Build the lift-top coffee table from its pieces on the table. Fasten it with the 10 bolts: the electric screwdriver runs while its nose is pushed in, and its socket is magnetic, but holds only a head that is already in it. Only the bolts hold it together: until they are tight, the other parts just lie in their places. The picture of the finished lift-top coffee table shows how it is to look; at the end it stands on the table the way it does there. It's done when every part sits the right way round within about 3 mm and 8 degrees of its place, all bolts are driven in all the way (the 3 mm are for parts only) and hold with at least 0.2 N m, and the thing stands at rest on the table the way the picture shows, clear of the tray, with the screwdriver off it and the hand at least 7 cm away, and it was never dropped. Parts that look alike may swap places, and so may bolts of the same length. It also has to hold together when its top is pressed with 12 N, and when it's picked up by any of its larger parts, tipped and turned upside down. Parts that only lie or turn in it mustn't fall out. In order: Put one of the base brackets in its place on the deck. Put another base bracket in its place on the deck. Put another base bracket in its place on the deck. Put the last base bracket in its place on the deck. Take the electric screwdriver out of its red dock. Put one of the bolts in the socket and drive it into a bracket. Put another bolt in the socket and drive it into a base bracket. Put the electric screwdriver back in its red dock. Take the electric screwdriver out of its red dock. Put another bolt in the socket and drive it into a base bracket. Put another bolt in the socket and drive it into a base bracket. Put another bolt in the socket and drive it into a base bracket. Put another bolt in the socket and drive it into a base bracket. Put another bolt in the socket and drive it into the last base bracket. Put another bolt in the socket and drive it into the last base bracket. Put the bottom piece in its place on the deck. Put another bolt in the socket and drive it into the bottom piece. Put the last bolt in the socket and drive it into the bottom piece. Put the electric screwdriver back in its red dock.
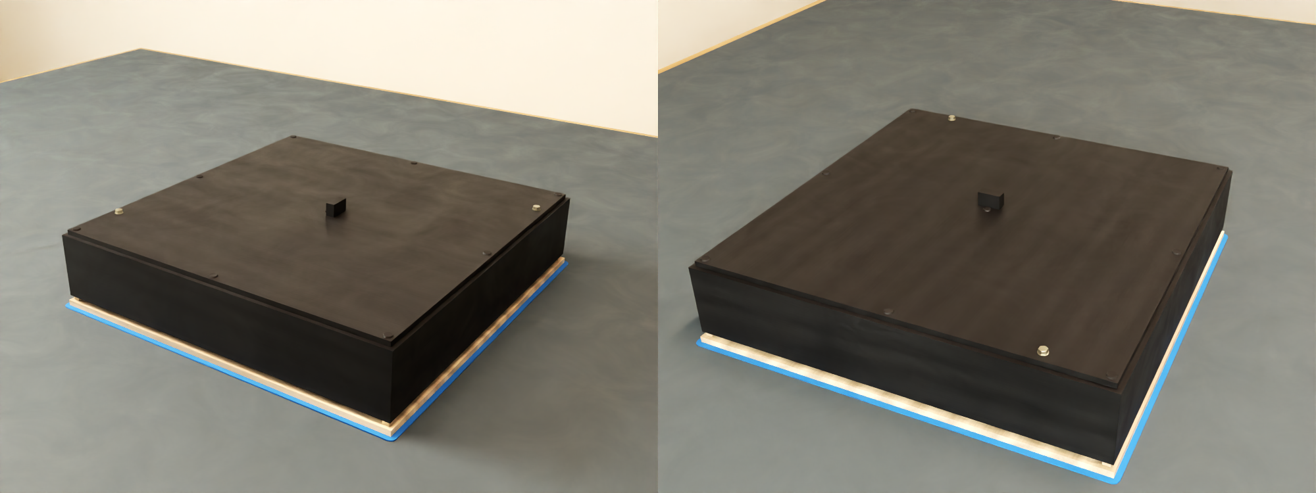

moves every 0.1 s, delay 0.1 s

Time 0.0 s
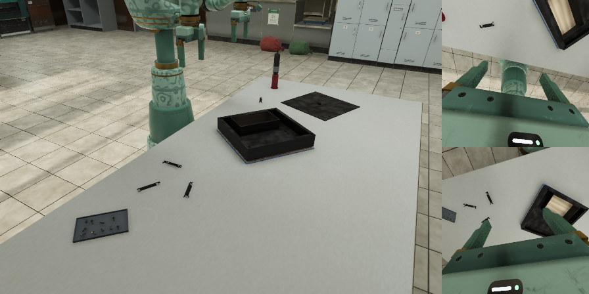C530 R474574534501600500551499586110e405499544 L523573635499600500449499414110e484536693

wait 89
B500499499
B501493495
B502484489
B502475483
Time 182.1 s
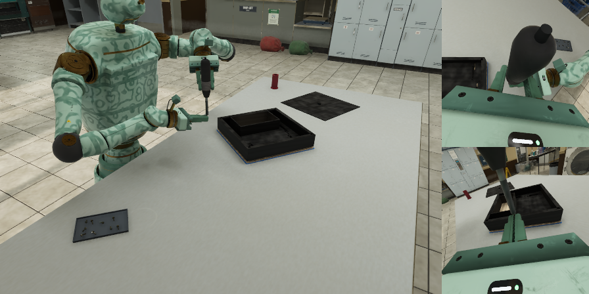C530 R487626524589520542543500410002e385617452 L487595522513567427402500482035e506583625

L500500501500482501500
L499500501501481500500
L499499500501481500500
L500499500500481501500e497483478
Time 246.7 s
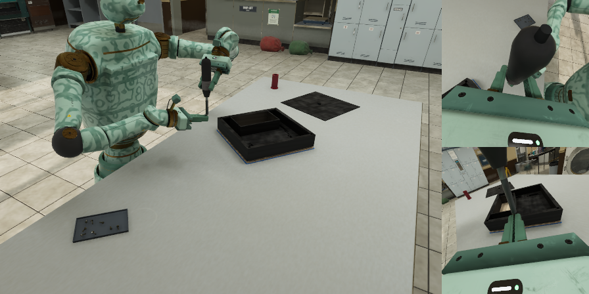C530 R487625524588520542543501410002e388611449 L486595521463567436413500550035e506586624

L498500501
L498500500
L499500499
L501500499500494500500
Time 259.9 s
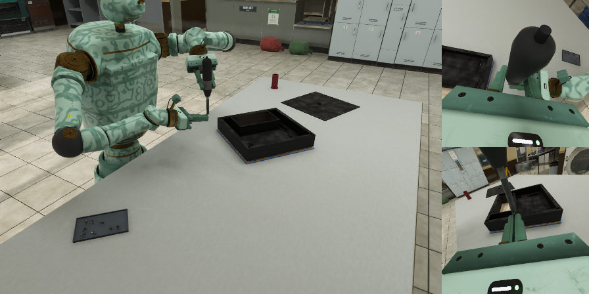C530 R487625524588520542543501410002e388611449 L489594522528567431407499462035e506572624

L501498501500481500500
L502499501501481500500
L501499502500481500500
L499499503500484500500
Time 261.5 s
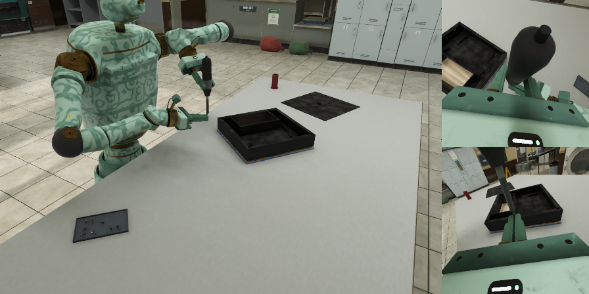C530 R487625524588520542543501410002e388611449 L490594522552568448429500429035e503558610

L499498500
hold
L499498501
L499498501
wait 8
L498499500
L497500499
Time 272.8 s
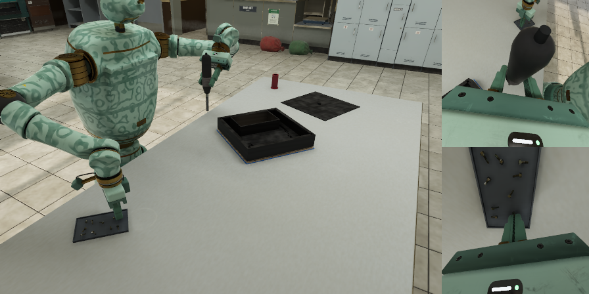C530 R425661423501600501449500586002e359579439 L486591521463568436413500550035e506582624

hold
hold
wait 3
R500498501
R500496501
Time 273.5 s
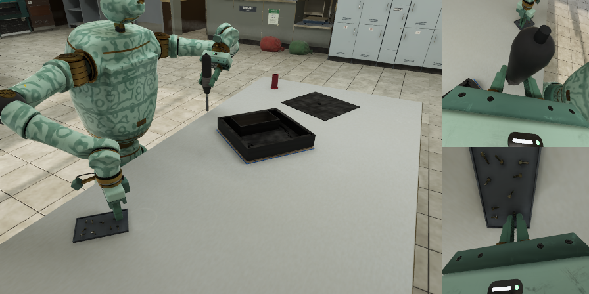C530 R425660423501600501449500586007e358579439 L486591521463568436413500550035e506582624

R499492500
R499489500
R499488500
R500488500
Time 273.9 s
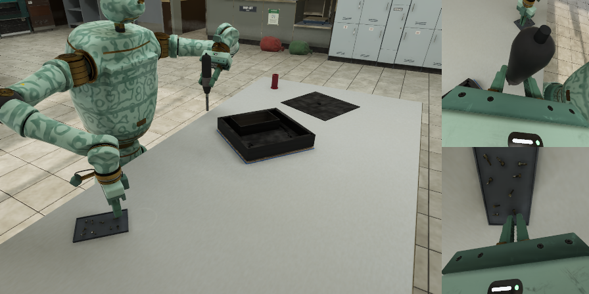C530 R424657423501600501449500586007e357578440 L486591521463568436413500550035e506582624

R500490500
R499492501
hold
R500498500
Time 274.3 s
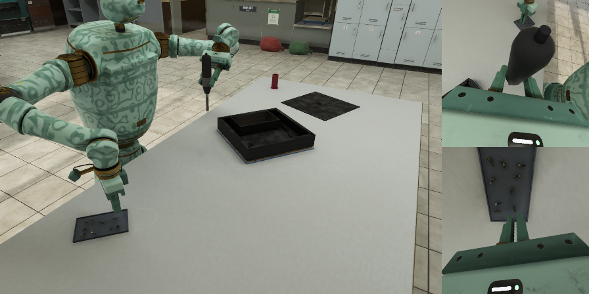C530 R424653423501600501449500586007e356577440 L486591521463568436413500550035e506582624

hold
hold
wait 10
R499499500500498500503
R498499500501494501500 L499499501
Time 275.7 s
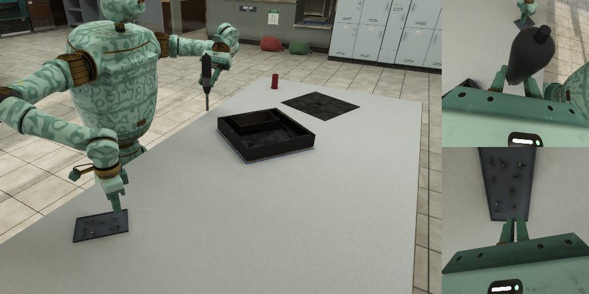C530 R425653423501600501449500586007e357577440 L486591521463568436413500550035e506582624

R496499500502488501500 L499500501499500500500
R495499500503481501500 L499500501
R494499500504474501500
R492499500506468501500
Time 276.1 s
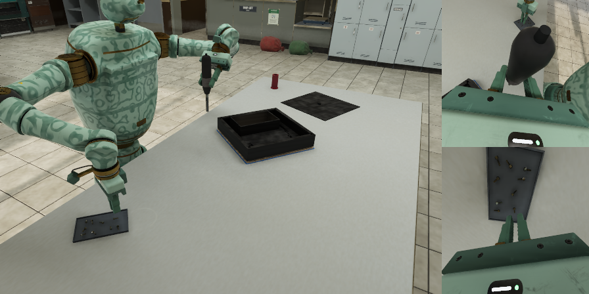C530 R423653423499600504434497575010e356577440 L486591522463567435413500550035e506582624

R491499499506464501500e502498499
R491499499505464500500
R492498499505464499500
R492499498505464498500
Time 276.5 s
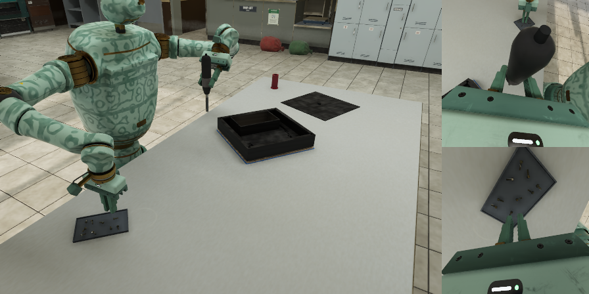C530 R420653422494599510405491531010e357577440 L486592522463567436413500550035e506583624

R492499498504464496500
R492499497502463495500
R492499497501463495500 L499499501
R492499497500464495500
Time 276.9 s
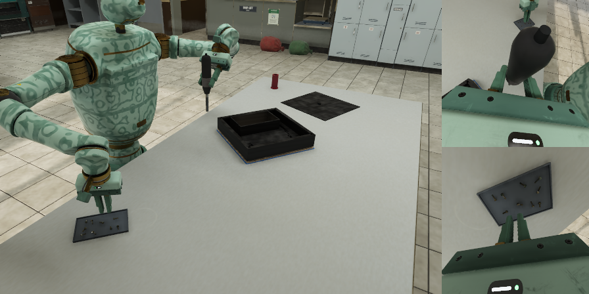C530 R416652421493599512403496476010e355578440 L486591522463567436413500550035e506583624

R493499497498464495500
R493499497497465495500
R494499496497467495500
R494499497496470495500
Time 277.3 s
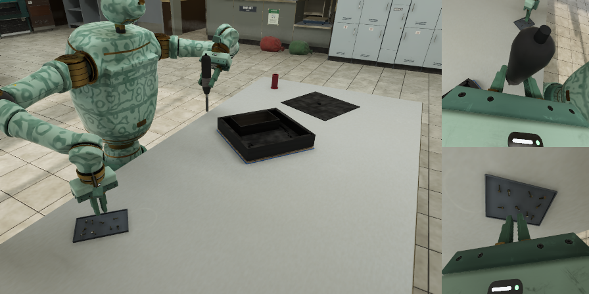C530 R413652420495600506430501428010e350579441 L486592522463567436413500550035e506583624

R495499498497476496500
R496499499498485498500
R498499499498491499500
hold
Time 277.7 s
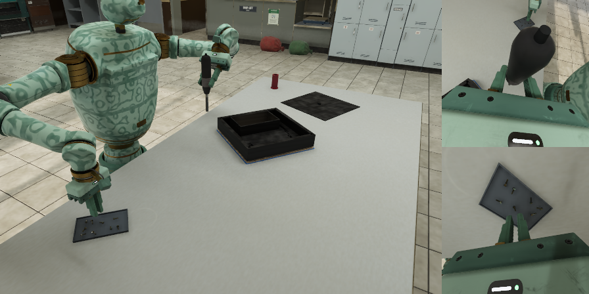C530 R411652419499600500461500408010e345579442 L486591522463567435413500550035e506583624

hold
hold
hold
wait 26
R500501501
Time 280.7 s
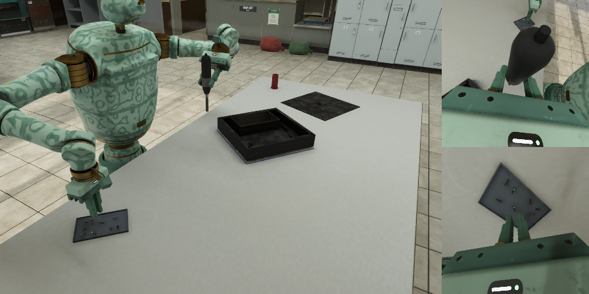C530 R411652418499600499464499407010e345579442 L486591522463567436413500550035e506583624

R500503501500498500500
R499507500501496500500e503498499
R499512500501496500500
R500514500500496500500
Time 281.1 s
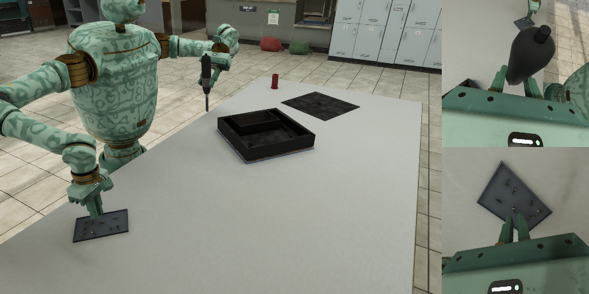C530 R411655418499600500467500406010e345579442 L486591522463567435413500550035e506582624

R499514501
R499510500
R499506501
R499503501
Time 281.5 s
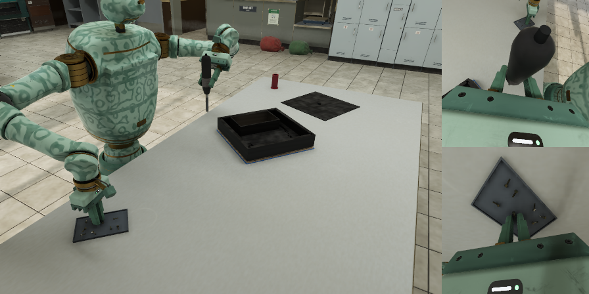C530 R411660418499600500470500405010e347580442 L486592522463567436413500550035e506582624

hold
hold
R500499500500499500497
hold
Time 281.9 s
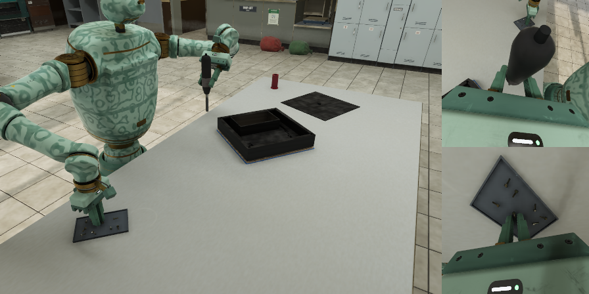C530 R411661418499600500470500405010e347580442 L486591522463567436413500550035e506582624

hold
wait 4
R499500500
R499502500
hold
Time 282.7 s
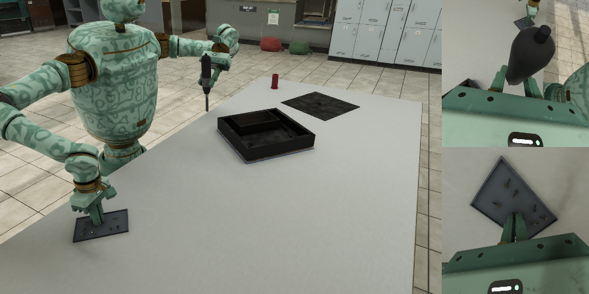C530 R411661418499600500470500404004e348580442 L486591522463567436413500550035e506582624

hold
R500501501500500500495
hold
hold
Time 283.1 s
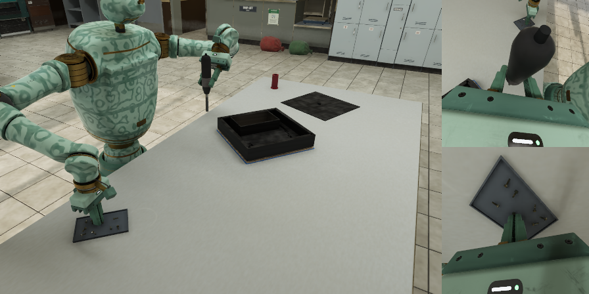C530 R411661418499600500470499404002e347580442 L486591522463567435413500550035e506582624

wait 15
R499500501
R499498501 L500498501
R501494503500500499500 L500497501
R503487506500500498500 L499496501
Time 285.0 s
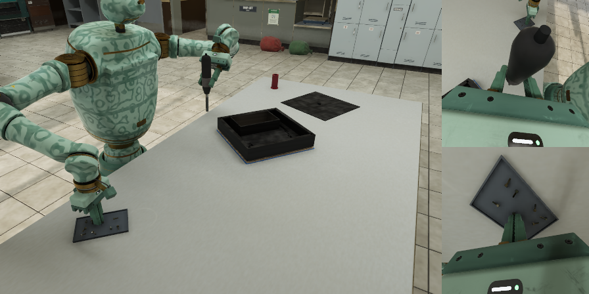C530 R411661418499600500470500404002e347580442 L486591522463567436413500550035e506582625

R507482512501500496500
R512480520501499493500
R517481528501498490500 L500500501
R522482536501498487500
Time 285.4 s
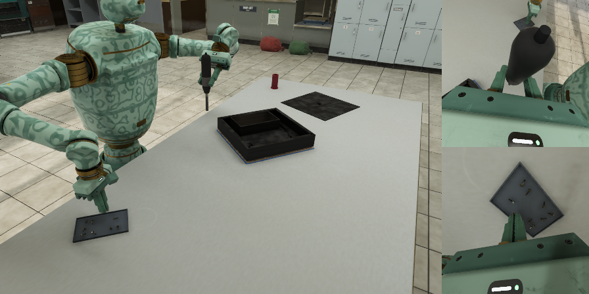C530 R415653425508600500471502404002e344579443 L486591522463567436413500550035e506582624

R525485541501497485500
R527488544501496484500 L499499501
R529489545500495483500 L499500500
R529489545499494482500
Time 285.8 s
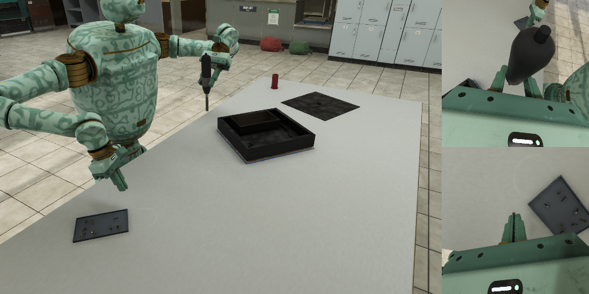C530 R426647443529596502478509403002e339578444 L486591522463567435413500550035e506582625

R529489545499493482500 L500499501
R529489546499492482500
R529489547499491481500
R528488547500490480500
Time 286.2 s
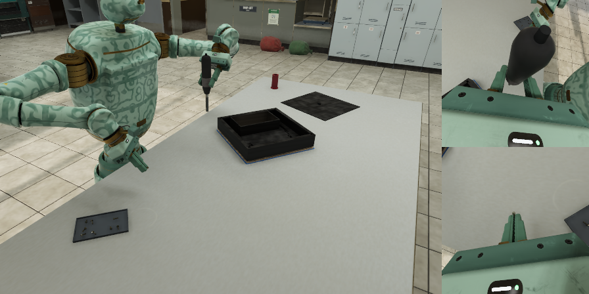C530 R439642463553585504491510401002e341579444 L486592522463567436413500550035e506582625

R529487547500488480500e518504494
R529487547500488480500
R528488548500487479500
R527488548501487479500
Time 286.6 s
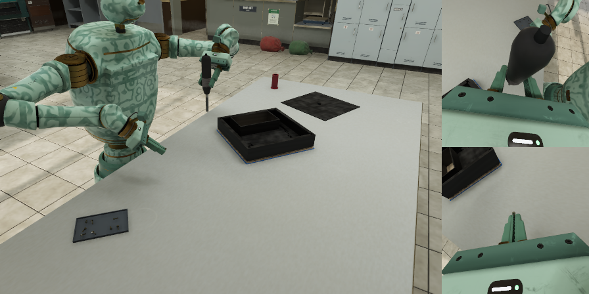C530 R452637483574566515511510401002e348581442 L486592522463567436413500550035e506583625

R526486548502487478500
R526486548502487478500
R526487545502488479500
R526487542503490481500
